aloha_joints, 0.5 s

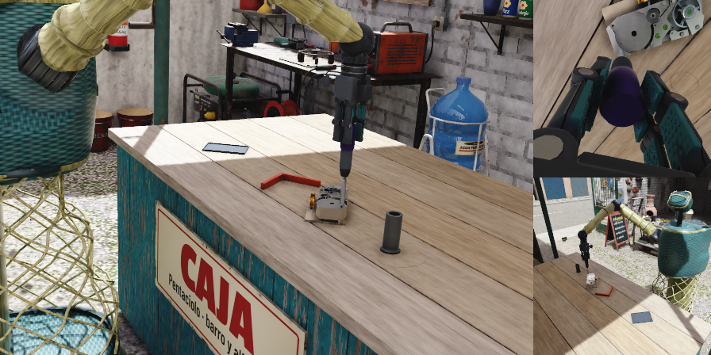R joints 144 43 15 94 -51 -63 78, 757 -485 236, 0 0 -100, 89 46 0, 35. Torso joints 589. Base. Camera -15 -1999 643, 33 89 -30, 94 -33 6
[2.508, 0.759, 0.270, 1.634, -0.896, -1.092, 1.362, 0.31, 0.589, 0.000, 0.000, 0.000]

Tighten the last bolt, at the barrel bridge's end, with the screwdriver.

[2.503, 0.761, 0.268, 1.635, -0.897, -1.087, 1.361, 0.22, 0.589, 0.000, 0.000, 0.000]
